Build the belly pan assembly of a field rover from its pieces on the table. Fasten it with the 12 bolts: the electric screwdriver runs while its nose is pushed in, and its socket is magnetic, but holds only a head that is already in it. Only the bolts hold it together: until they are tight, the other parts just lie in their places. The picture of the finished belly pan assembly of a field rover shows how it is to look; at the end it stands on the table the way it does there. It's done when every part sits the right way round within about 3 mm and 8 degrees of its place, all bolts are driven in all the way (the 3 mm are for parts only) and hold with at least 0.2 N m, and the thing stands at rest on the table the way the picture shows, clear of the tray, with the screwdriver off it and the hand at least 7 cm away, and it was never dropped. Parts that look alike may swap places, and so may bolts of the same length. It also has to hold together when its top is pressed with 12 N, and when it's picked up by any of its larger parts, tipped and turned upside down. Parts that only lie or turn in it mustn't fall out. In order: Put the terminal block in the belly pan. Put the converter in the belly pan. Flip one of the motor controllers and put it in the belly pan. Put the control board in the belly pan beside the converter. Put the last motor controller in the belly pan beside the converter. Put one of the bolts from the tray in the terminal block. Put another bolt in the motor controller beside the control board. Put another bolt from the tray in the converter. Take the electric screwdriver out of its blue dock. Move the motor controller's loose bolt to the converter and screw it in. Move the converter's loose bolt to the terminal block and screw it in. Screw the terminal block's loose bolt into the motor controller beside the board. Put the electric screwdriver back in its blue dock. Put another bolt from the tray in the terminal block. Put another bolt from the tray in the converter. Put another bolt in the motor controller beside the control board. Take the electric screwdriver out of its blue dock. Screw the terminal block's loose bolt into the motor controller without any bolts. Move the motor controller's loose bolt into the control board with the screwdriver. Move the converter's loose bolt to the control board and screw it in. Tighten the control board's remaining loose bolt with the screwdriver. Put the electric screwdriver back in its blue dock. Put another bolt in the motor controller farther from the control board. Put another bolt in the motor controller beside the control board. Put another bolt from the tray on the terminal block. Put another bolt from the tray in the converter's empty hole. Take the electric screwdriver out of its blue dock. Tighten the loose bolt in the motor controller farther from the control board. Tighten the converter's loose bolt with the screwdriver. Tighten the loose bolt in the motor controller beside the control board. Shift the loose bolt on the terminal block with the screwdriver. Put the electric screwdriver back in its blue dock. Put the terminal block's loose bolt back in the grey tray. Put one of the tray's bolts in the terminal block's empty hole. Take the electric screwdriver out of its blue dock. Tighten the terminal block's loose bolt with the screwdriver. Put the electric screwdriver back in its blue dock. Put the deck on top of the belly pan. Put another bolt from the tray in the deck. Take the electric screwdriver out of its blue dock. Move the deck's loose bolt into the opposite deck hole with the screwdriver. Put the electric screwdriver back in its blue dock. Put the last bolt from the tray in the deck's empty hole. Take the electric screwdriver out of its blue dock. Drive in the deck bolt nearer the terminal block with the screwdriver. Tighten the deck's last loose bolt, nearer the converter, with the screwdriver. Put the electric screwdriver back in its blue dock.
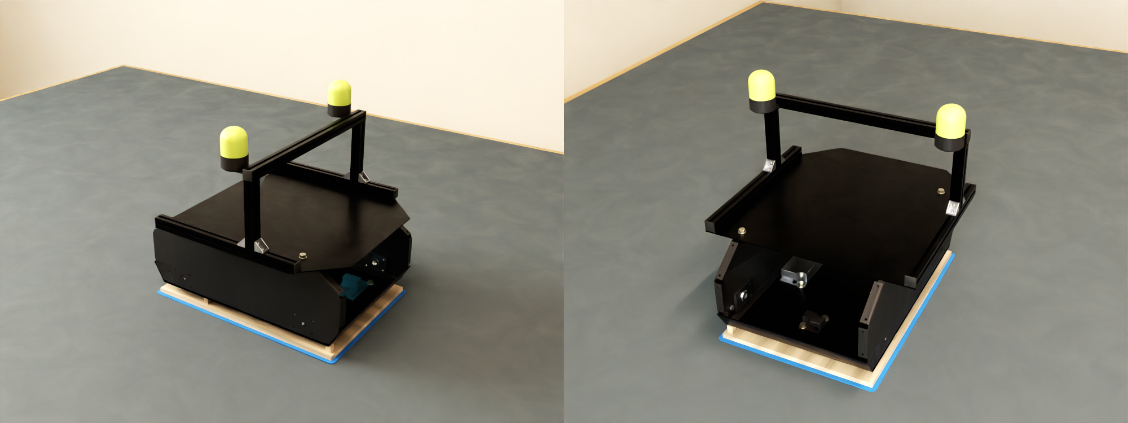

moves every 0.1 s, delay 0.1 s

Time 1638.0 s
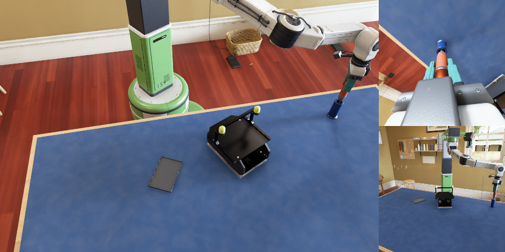C548 R672720500500600500471500404030e588645491

R500504500
R500504500
R500504500
R499504500
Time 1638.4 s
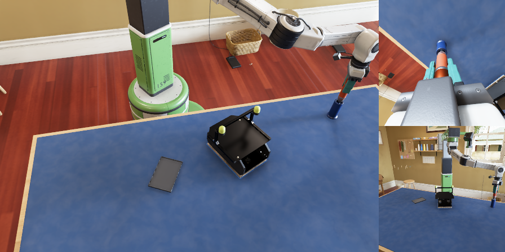C548 R672722500500600500471500404030e588646492

R499504500
R499504500
R500504500
R500504500e501499501
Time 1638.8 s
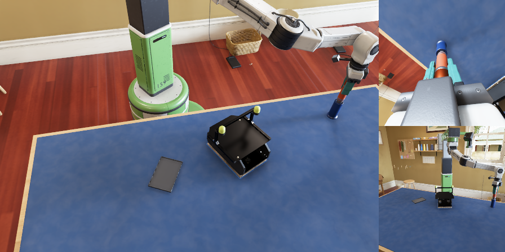C548 R672724500500600500471500404030e588648493

R500503500
hold
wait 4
R499500499499500500520
hold
